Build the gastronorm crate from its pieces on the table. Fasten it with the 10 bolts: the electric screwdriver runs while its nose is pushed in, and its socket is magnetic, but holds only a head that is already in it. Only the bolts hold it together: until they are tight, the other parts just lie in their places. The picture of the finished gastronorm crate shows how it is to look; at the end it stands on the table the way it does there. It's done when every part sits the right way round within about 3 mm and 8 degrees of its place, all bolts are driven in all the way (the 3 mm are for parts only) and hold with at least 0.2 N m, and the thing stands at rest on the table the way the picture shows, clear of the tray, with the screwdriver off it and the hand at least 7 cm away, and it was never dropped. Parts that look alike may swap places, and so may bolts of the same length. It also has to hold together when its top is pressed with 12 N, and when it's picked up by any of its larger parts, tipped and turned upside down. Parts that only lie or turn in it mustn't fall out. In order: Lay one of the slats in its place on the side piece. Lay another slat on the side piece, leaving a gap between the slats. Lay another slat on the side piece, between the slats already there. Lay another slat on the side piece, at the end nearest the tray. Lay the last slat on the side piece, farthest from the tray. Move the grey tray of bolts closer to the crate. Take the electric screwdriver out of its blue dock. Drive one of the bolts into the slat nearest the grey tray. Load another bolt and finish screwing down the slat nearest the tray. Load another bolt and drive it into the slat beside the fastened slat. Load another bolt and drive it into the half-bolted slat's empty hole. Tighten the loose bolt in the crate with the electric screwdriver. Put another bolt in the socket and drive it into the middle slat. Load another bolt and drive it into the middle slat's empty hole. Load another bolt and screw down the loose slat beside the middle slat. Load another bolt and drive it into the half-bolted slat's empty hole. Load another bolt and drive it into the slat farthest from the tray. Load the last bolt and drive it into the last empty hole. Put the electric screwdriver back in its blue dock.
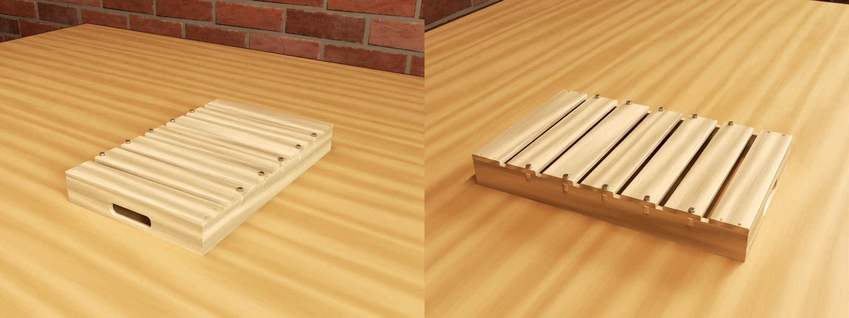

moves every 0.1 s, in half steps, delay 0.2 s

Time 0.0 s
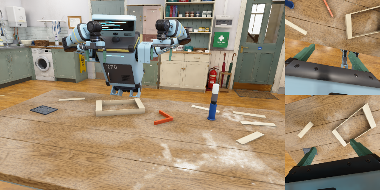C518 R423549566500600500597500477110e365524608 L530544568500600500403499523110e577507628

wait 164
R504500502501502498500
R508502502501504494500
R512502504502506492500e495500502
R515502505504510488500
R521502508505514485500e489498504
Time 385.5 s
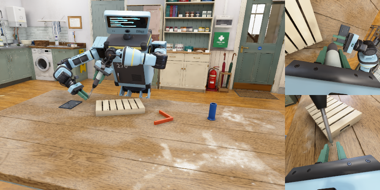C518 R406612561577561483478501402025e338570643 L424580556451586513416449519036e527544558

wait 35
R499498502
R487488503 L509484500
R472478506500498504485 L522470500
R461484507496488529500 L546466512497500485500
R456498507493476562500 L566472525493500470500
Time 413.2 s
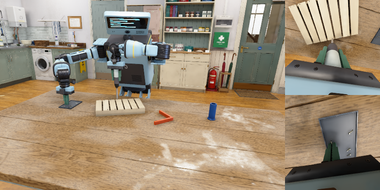C518 R366625564500600501598500482002e337558634 L455581569500600502403499523036e531529558

L502502505
L498502504
L496502503
L494502499
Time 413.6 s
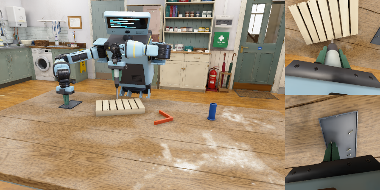C518 R366625564500600501598500482002e337558634 L456581570499600501403499523036e532529558

L495502497
L496502496
L498502495
L501502494
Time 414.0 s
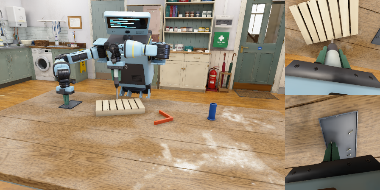C518 R366625564500600501598500482002e337558634 L455581570501600501403500523036e530529558

L504502496
L505502498
L504502502
L503502504
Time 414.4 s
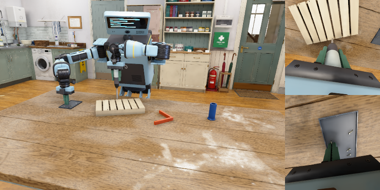C518 R366625564500600501598500482002e337558634 L455581569500600502403499523036e531530558

hold
hold
hold
hold
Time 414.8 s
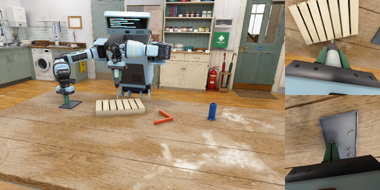C518 R366625564500600501598500482002e337558634 L456581570499600501403499523036e532530558

hold
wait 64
R500492500
R500472500 L500502500
R510452498498504495500 L498504499
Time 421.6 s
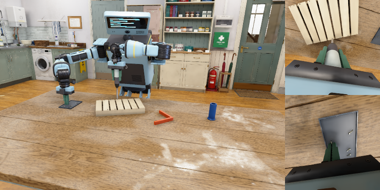C518 R366625564500600501598500482002e337558634 L456581570499600501403499523036e532530558

R528444498496512482500 L498506499
R550450498497524462500 L500508500
R571466498497540440500 L500510500e500498500
R587480497501552431500
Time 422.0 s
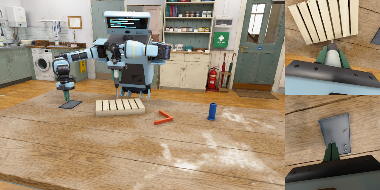C518 R369617564506600499597494478002e336556636 L455581569499600501403499523036e532530558

R593486498509554433500e494520529
R593488498515550440500 L501506498
R589492498522548448500
R588494500527546455500
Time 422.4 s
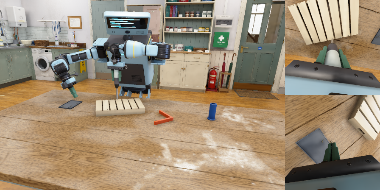C518 R387611564548587491572455447002e334559641 L455582570500600501403500523036e531529558

R588494500531542462500
R585494500534540468500
R585496500537538476500e511510479
R584496502539538480500
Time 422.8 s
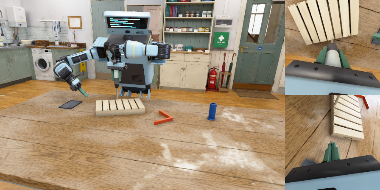C518 R406609564570569485532450419002e336565642 L455582569500600501403499523036e532529558

R582496501542536483500
R580500500543536486500
R579502500542536488500
R578506497536530491500
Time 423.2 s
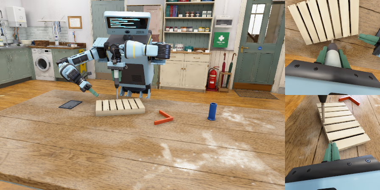C518 R425608564576562484500474403002e339567636 L455582569500600501403499523036e532529558

R576512491521518495500e532506451
R563516491508506497500
R535516493503502499500
R515514497
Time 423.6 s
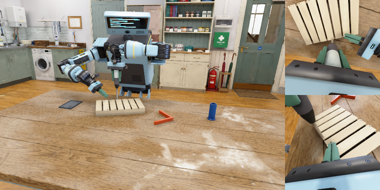C518 R442610563577561483479499402002e345569627 L455582569500600501403499523036e532529558

R508512497
R508514497
R510514498
R508512497
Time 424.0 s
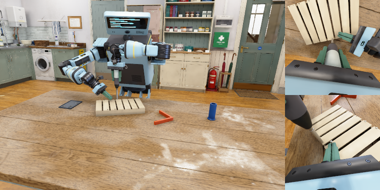C518 R447613562577561483478501402002e348571623 L455582569500600501403499523036e532529558

hold
hold
R500506500
hold
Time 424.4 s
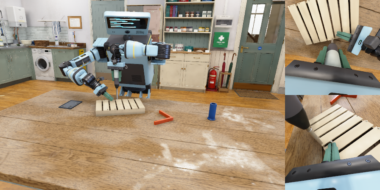C518 R449614562577561483478500402002e349572623 L455582569500600501403499523036e532529558

hold
hold
hold
hold
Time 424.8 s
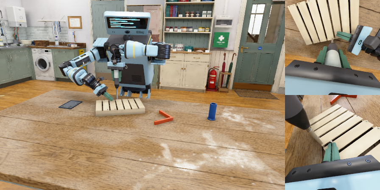C518 R449614562577561483478500402002e349572623 L455582569500600501403499523036e532529558

L501506498
hold
L500508500
hold
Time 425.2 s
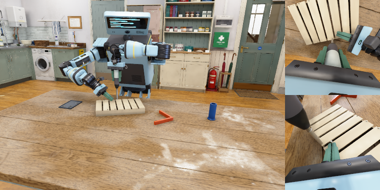C518 R449614562577561483478500402002e349572623 L455582569500600501403499523036e532529558

hold
L501506498
hold
hold
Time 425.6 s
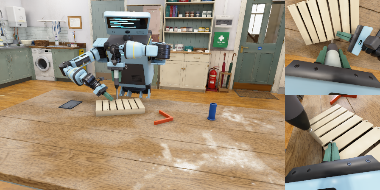C518 R449614562577561483478500403002e349572623 L455582570500600501403500523036e531530558

hold
hold
hold
L501506498
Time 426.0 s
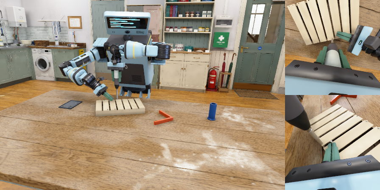C518 R449614562577561483478500403002e349572623 L455582569500600501403499523036e531530558

hold
hold
hold
hold
